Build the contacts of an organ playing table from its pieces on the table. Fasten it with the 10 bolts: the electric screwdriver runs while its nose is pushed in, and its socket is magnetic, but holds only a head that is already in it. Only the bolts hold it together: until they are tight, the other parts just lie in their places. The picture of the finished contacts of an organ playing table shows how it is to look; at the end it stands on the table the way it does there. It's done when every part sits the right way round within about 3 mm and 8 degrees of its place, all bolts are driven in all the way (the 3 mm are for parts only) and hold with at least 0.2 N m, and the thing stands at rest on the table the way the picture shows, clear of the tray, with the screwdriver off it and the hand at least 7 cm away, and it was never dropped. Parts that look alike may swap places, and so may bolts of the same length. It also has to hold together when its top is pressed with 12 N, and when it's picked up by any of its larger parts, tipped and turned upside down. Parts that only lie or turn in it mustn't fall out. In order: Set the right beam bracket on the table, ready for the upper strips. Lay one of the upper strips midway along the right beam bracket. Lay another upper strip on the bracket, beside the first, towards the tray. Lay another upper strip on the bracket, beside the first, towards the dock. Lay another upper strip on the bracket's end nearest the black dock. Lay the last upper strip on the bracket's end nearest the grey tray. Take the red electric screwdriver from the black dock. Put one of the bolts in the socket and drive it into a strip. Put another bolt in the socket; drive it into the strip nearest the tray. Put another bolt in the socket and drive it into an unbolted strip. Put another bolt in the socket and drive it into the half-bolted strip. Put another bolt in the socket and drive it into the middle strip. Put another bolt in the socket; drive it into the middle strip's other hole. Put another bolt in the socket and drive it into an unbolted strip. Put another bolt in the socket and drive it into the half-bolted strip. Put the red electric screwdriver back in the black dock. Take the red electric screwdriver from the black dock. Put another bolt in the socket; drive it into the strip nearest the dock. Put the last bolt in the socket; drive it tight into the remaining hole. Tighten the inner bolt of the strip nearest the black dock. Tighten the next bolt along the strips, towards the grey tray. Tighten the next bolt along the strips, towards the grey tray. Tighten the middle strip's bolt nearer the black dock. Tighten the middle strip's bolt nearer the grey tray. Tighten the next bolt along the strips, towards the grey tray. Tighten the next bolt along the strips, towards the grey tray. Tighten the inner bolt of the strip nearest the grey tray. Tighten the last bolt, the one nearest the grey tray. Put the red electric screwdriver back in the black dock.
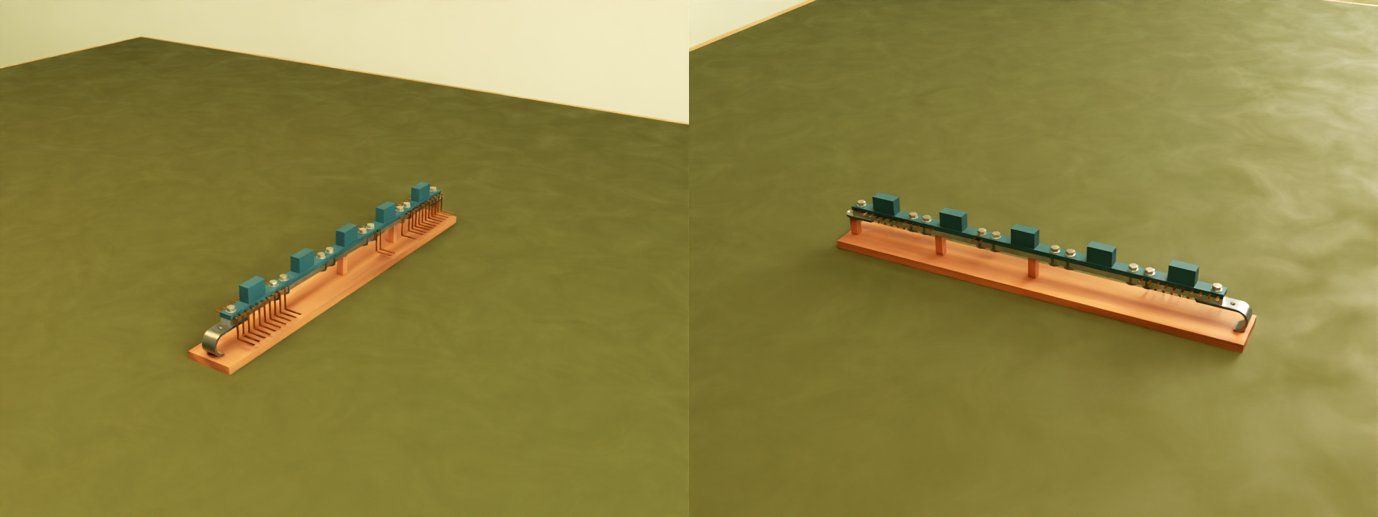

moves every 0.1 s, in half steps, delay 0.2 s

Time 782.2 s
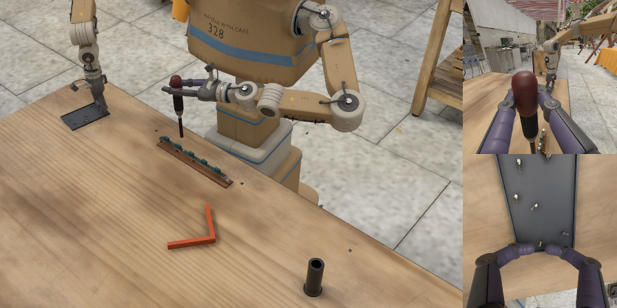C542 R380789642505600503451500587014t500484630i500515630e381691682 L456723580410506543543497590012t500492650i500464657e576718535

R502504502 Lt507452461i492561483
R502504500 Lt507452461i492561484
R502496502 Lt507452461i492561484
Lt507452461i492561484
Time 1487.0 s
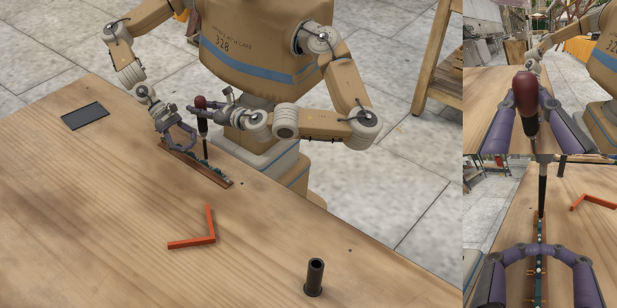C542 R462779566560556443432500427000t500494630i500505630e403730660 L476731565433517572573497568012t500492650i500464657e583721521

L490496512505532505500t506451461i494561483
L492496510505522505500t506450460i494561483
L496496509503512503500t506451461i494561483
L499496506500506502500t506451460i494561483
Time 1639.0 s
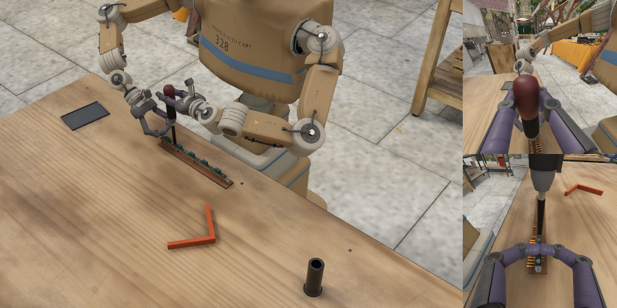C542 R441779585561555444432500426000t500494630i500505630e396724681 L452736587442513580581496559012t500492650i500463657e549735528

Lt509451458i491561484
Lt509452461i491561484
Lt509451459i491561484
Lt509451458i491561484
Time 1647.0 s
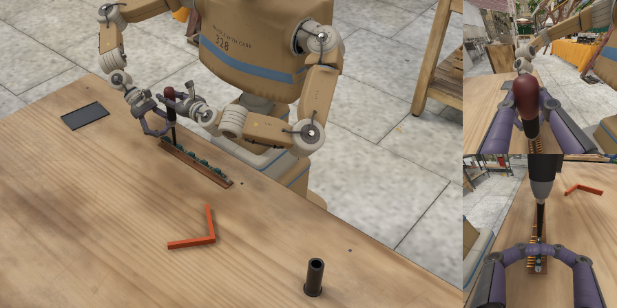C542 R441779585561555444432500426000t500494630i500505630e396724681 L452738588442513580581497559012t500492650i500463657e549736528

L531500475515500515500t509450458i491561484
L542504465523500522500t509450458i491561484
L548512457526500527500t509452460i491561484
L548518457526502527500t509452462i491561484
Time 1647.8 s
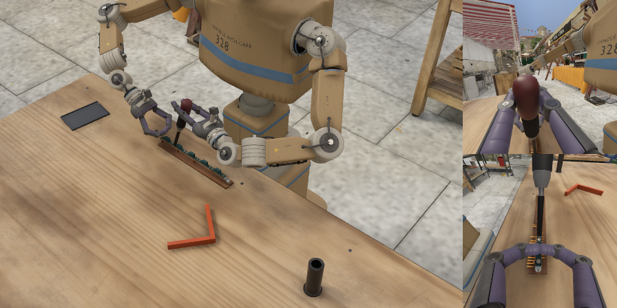C542 R441779585561556444432500426000t500494630i500505630e396724681 L466738575444476579581505559013t500492650i500463657e563745532

L485472517490502490500t509449456i491561484
L469456535481500479500t509450458i491561484
L457452546476500472500t509452461i491561484
L452458551473500471500t509451459i491561484
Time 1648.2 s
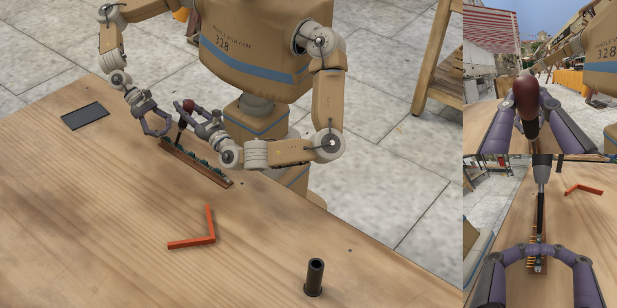C542 R441779585561556444432500426000t500494630i500505630e396724681 L466736575444477580581504558012t500492650i500463657e565746532

L451468549472500473500t509451459i491561484
L453476547472500473500t509449456i491561484e429442482
L468484533479498480500t509450458i491561484
Lt509453462i491561484
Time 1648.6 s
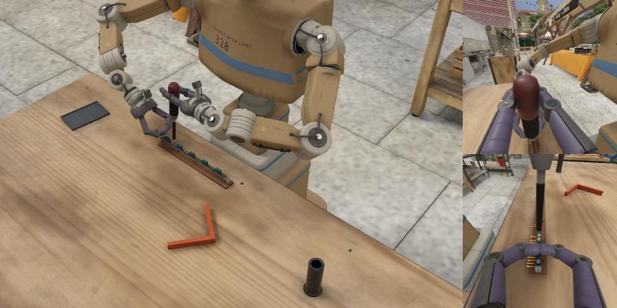C542 R441779585561555444432500426000t500494630i500505630e396724681 L455730586442504582582498558012t500492650i500463657e554739529

Lt509450458i491561484
Lt509452461i491561484
Lt509451459i491561484
Lt509451459i491561484
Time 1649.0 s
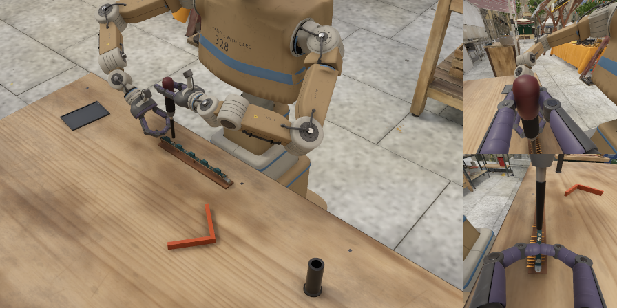C542 R441779585561555444432500426000t500494630i500505630e396724681 L452730589442513580581497559012t500492650i500463657e547733527

Lt509450458i491561484
Lt509451459i491561484
Lt509451460i491561484
Lt509450458i491561484
Lt509450458i491561484
Lt509452461i491561484
Lt509449457i491561484
Lt509452460i491561484
Lt509453462i491561484
Lt509450458i491561484
Lt509450458i491561484
Lt509451459i491561484
Lt509449456i491561484
Lt509451459i491561484
Lt509453462i491561484
Lt509451458i491561484
Lt509450458i491561484
Lt509450458i491561484
Lt509452460i491561484
Lt509449456i491561484
Lt509451459i491561484
Lt509453462i491561484
Lt509450458i491561484
Lt509450456i491561484
Lt509452461i491561484
Lt509450458i491561484
Lt509451458i491561484
Lt509452460i491561484
Lt509453462i491561484
Lt509452460i491561484
Lt509450457i491561484
Lt509453461i491561484
Lt509451459i491561484
Lt509453462i491561484
Lt509453461i491561484
Lt509453462i491561484
Lt509451458i491561484
Lt509450458i491561484
Lt509450458i491561484
Lt509451460i491561484
Lt509449456i491561484
Lt509450457i491561484
Lt509450458i491561484
Lt509452461i491561484
Lt509453462i491561484
Lt509450458i491561484
Lt509451459i491561484
Lt509452461i491561483
Lt509450457i491561483
Lt509452460i491561484
Lt509450457i491560484
Lt509452461i491559484
Lt509452459i491560484
Lt509450458i491560484
Lt509452461i491560484
Lt509453462i491560484
Lt509450458i491560484
Lt509451460i491560484
Lt509452462i491560484
Lt509450458i491560485
Lt509451460i491559485
Lt509451460i491560485
Lt509449456i491561485
Lt509450457i491561484
Lt509452461i491561484
Lt509450458i491562484
Lt509450456i491561484
Lt509450458i491560484
Lt509452461i491560484
Lt509452460i491560484
Lt509450458i491560484
Lt509451460i491560484
Lt509450458i491560484
Lt509452460i491560484
Lt509449456i491560484
Lt509450458i491560484
Lt509451458i491560484
Lt509451459i491560484
Lt509453462i491560485
Lt509453461i491560485
Lt509453462i491560485
Lt509452461i491561484
Lt509451458i491561484
Lt509449456i491562484
Lt509451459i491560484
Lt509452461i491560484
Lt509450458i491560484
Lt509450458i491560484
L500496502500496498500t509452460i491560484
L499496504498492498500t509452461i491560484
L497496505496484499500t509450458i491560484
L495496507496476499500t509452461i491560484
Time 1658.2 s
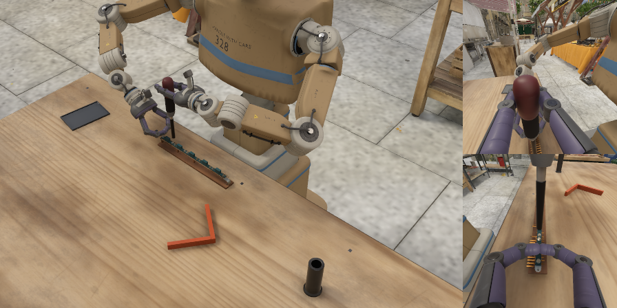C542 R441779585561555444432500426000t500494630i500505630e396724681 L451730589441513580580496559012t500492650i500464657e547733527

L493496508498470498500t509451459i491560484
L494496509500468500500t509452461i491559485
L494496509500470502500t509451459i491559485
L495496507501474504500t509451459i491559485
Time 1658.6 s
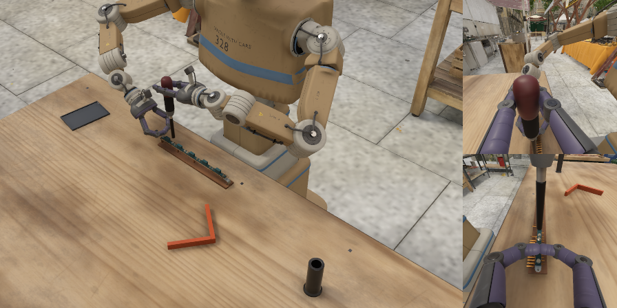C542 R441779585561555444432500426000t500494630i500505630e396724681 L449730589430516570570497571012t500492650i500464657e550736528

L497496505501480504500t509452461i491559485
L500496502503486503500t509451458i491560485
Lt509450457i491559485
Lt509451459i491560485
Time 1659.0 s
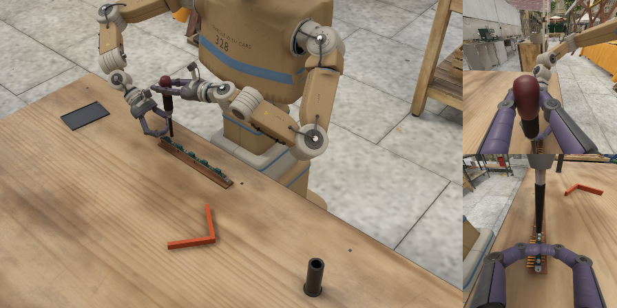C542 R441779585561555444432500426000t500494630i500505630e396724681 L447729590418514555555497583012t500492650i500463657e552742531

L502496502t509451458i491560485
Lt509450458i491560484
Lt509452460i491561484
Lt509450458i491560484
Lt509452461i491559484
Lt509450458i491559485
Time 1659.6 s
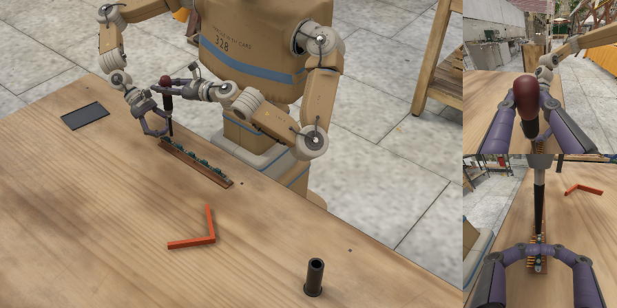C542 R441779585561555444432500426000t500494630i500505630e396724681 L447729590416513553553496585013t500492650i500463657e553743532

Lt509451460i491559485
Lt509452461i491559485
Lt509450458i491559485
Lt509452460i491560485
Lt509449456i491560485
Lt509450458i491560485
Lt509450458i491560484
Lt509452461i491560484
Lt509451459i491560484
Lt509451459i491559485
Lt509449456i491559485
Lt509451459i491559485
Lt509451458i491560485
Lt509451459i491560485
Lt509450458i491560485
Lt509450458i491561484
Lt509451459i491561484
Lt509452461i491561484
Lt509450457i491560484
Lt509453461i491560484
Lt509450458i491560484
Lt509450458i491560484
Lt509450458i491559484
Lt509450458i491559485
Lt509452461i491559485
Lt509451460i490559485
Lt509451459i490559485
Lt509451459i490560485
Lt509449456i490560485
Lt509450458i490560485
Lt509453462i490560485
Lt509450458i491561484
Lt509452461i491561484
Lt509450456i491561484
Lt509450457i491560484
L502498500498502498500t509452461i491560484
L504502499495512497500t509453462i491560484
L506506499495524497500t509453462i491560484
L507512496497538497500t509451459i491559484
L509514494500548498500t509451459i490559485
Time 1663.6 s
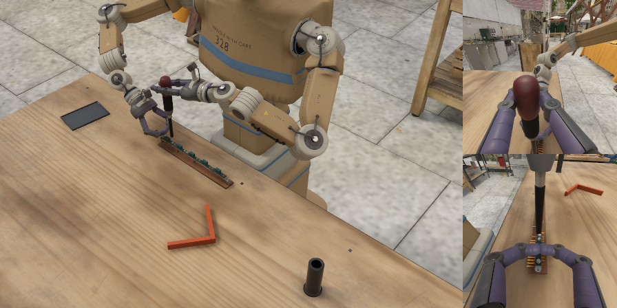C542 R441779585561555444432500426000t500494630i500505630e396724681 L447730590420515558558497581012t500492650i500464657e552742531

L511514494502550500500t509450458i490559485
L509512496503542503500t509451458i490559485
L506508499503524503500t509451459i490559485
L504502501500510502500t509453462i490560485
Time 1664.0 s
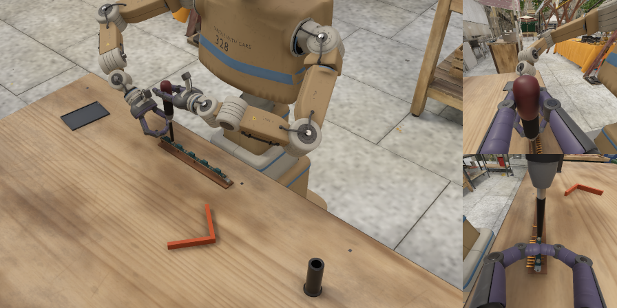C542 R441779585561556444432500426000t500494630i500505630e396724681 L450734590442515580581496559012t500492650i500463657e547735529

Lt509452460i490560485
Lt509450457i490560485
Lt509452461i490560485
Lt509451458i490560484
Lt509453462i490561484
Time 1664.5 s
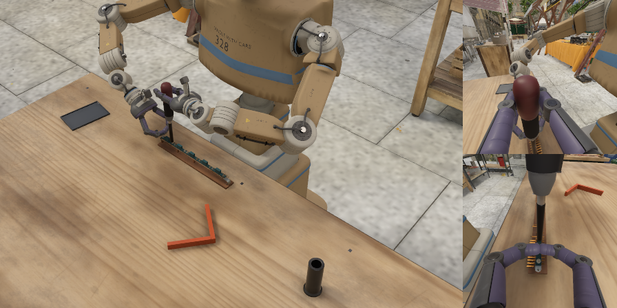C542 R441779585561555444432500426000t500494630i500505630e396724681 L450735590448513584585497553011t500492650i500464657e543733529

Lt509451458i490560484
Lt509451459i490560484
Lt509451458i490559484
Lt509451459i490559485
Lt509452460i490559485
Lt509451458i490559485
Lt509453462i490559485
Lt509452460i490560485
Lt509451458i490560485
Lt509450456i490560485
Lt509453461i490560485
Lt509453461i490560484
Lt509453461i490561484
Lt509454462i490560484
Lt509453462i490559484
Lt509453462i490559485
L504498501t509453462i490559485
L506498501t509450458i490558485
Lt509452460i490559485
Lt509453462i490559485
Lt509450458i490560485
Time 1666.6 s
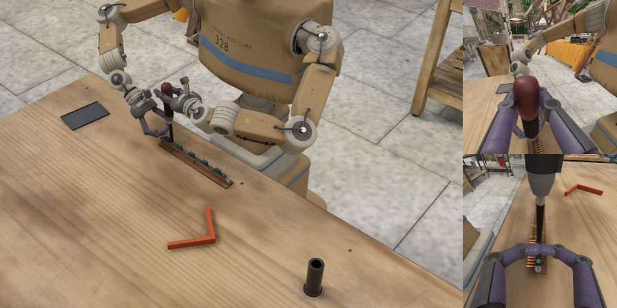C542 R441779585561555444432500426000t500494630i500505630e396724681 L451735590448513584585497553012t500492650i500463657e544733529

Lt509451459i490560485
Lt509451459i490560485
Lt509453462i490560485
Lt509450458i490560485
Lt509452461i490560485
Lt509450458i490561484
Lt509451459i490561484
Lt509452461i490561484
Lt509451459i490560484
Lt509452461i490560484
Lt510449456i490560484
Lt509452460i490559484
Lt509453462i490559484
Lt509450458i490559485
Lt509451459i490558485
Lt509451459i490558485
Lt510449456i490559485
L502498500t509450458i490559485
L502500500t509452461i490559485
L502502500t509450457i490559485
L502502502t509452460i490559485
Lt509453462i490559485
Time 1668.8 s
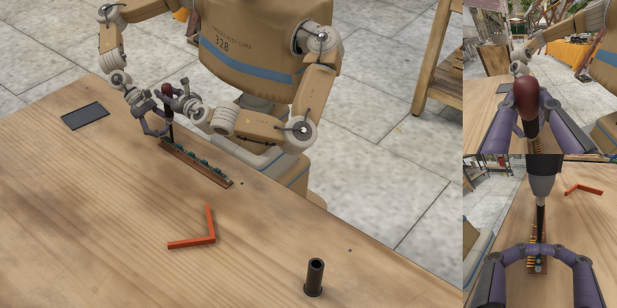C542 R441779585561555444432500426000t500494630i500505630e396724681 L451736590448513584585497553012t500492650i500464657e544733529

Lt509451459i490559485
Lt509451458i490559485
Lt510450456i490559485
Lt509452460i490559485
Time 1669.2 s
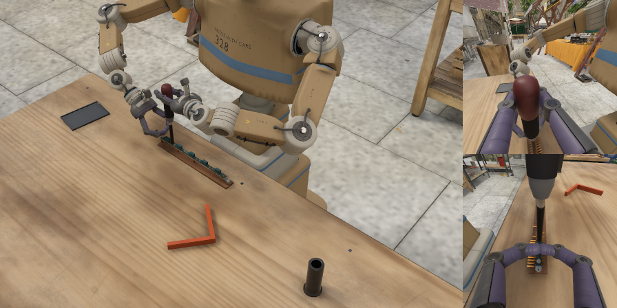C542 R441779585561555444432500426000t500494630i500505630e396724681 L451736590448513584585497553012t500492650i500463657e544734529

Lt509451458i490559485
Lt510450457i490559485
Lt510450457i490558485
Lt509453462i490558486
L502500502t509450458i490558486
L502506502t509452461i490558486
L504514501t509451459i490559486
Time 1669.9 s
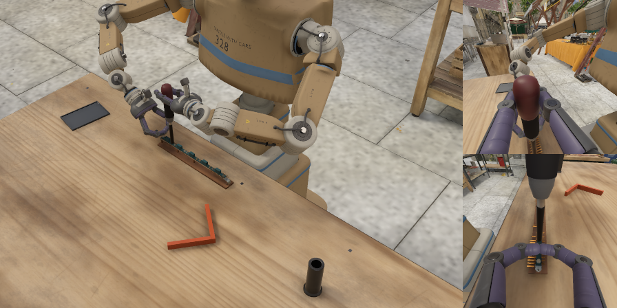C542 R441779585561555444432500426000t500494630i500505630e396724681 L451736590448513584585497553012t500492650i500464657e544733529

L504516501t509451459i490559485
L502514502t509450458i490560485
L502512502t509451458i490560485
Lt509452461i490559485
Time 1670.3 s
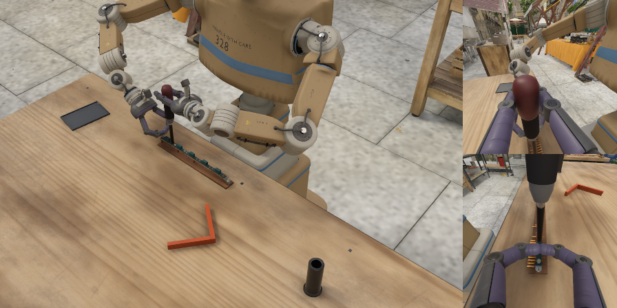C542 R441779585561555444432500426000t500494630i500505630e396724681 L451737590448513584585498553013t500491650i500462657e544734529

Lt509451459i490559485
Lt509451458i490559485
Lt509450458i490559485
Lt509451459i490559485
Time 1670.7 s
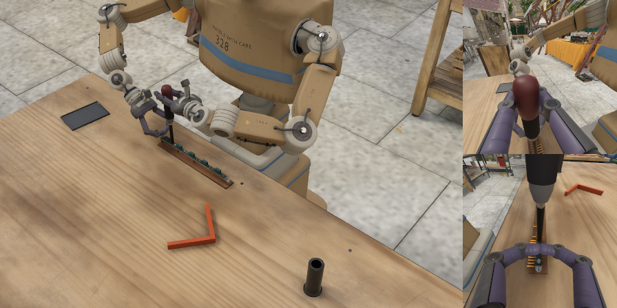C542 R441779585561555444432500426000t500494630i500505630e396724681 L450738590448513584585498553012t500492650i500463657e544734529

Lt509451458i490559485
Lt509453462i490559485
Lt509450458i490559485
Lt509451458i490559485
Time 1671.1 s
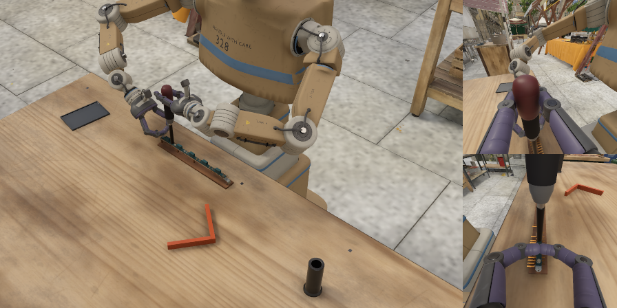C542 R441779585561555444432500426000t500494630i500505630e396724681 L450738590448513584585498553012t500492650i500463657e544734529

Lt509451459i490559485
Lt509452461i490559485
Lt509450458i490559485
Lt509453462i490559485
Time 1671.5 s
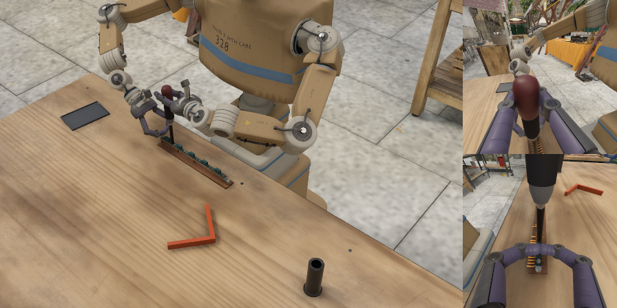C542 R441779585561555444432500426000t500494630i500505630e396724681 L450738590448513584585498553012t500492650i500463657e544734529

Lt509450458i490559485
Lt509452461i490559485
Lt510450456i490559485
Lt510450457i490559485
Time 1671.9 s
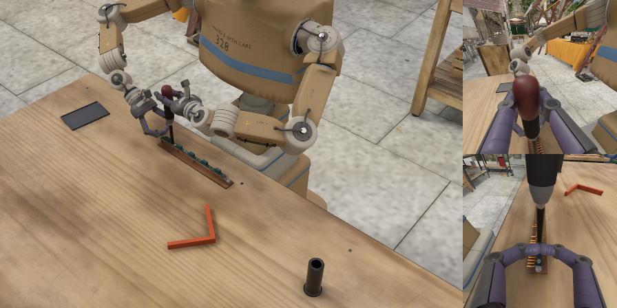C542 R441779585561555444432500426000t500494630i500505630e396724681 L450738590448513584585498553012t500492650i500463657e544734529

Lt509453461i490559485
Lt509453462i490559485
Lt509453462i490559485
Lt509453462i490559485
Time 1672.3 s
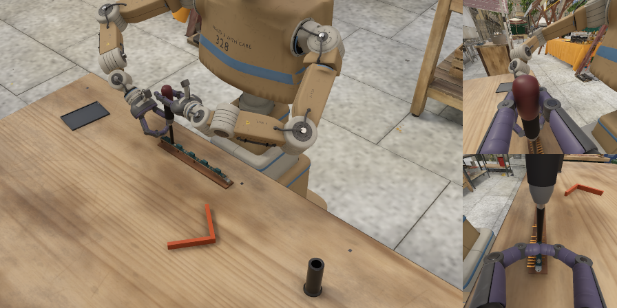C542 R441779585561555444432500426000t500494630i500505630e396724681 L451738590448513584585498553011t500491650i500463657e544734529

L509504496504500501500t510450457i490559485
L518496488509500506500t509452460i490559486
L531494475515500515500t510450458i490558486
L543502464523500522500t509451458i490559485
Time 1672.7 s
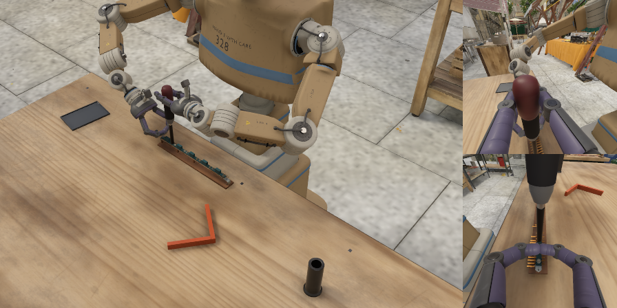C542 R441779585561555444432500426000t500494630i500505630e396724681 L451738590448512584585498553012t500492650i500463657e544734529

L549510459526500527500t509452459i490560485
L549514459529500529500t509452460i490560485
L545516462526500527500t510451458i490559485
L540518465523500524500t510451458i490559485
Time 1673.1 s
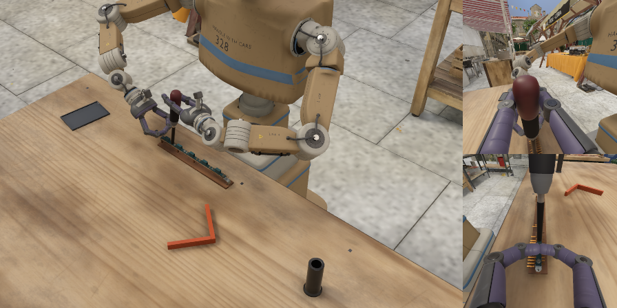C542 R441779585561556444432500426000t500494630i500505630e396724681 L458737583447493585585503553012t500491650i500463657e554741530

L526506478515502513500t510451458i490559485
L507488496503502503500t510451458i490559485
L485468517490502490500t509452460i490559485e490480490
L468458533481500479500t509452460i490559485
